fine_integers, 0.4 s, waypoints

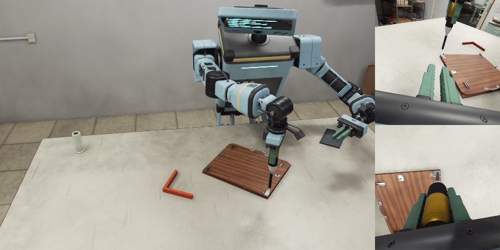R 651 -62 205, -1 0 -100, 86 -51 -1, 35. L 526 241 185, 47 -85 -23, -88 -48 0, 11. Base. Camera 1671 -445 995, -85 6 -52, 8 100 -3
65115,-6165,20509,-27228,-15540,59,3465,52637,24104,18527,17802,-10523,14061,1065,0,0,0

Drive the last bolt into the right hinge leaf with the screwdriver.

65101,-6207,20017,-27228,-15542,32,2476,52828,24747,18474,17938,-10452,14128,1065,2,-2,1
